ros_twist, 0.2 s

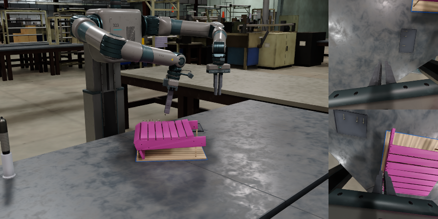R 522 -35 150, -11 -16 -98, 78 -63 1, 6. L 505 379 180, 0 0 -100, -48 -88 0, 12. Base. Camera 1766 -1171 582, -72 65 -24, 67 74 -1

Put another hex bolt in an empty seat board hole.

right_twist: {linear: {x: 0.001, y: -0.028, z: -0.050}, angular: {x: -0.13, y: 0.10, z: 0.01}}
right_gripper: {position: 0.000}
left_twist: {linear: {x: 0.000, y: 0.000, z: 0.000}, angular: {x: 0.00, y: 0.00, z: 0.00}}
left_gripper: {position: 0.012}
cmd_vel: {linear: {x: 0.000, y: 0.000}, angular: {z: 0.00}}
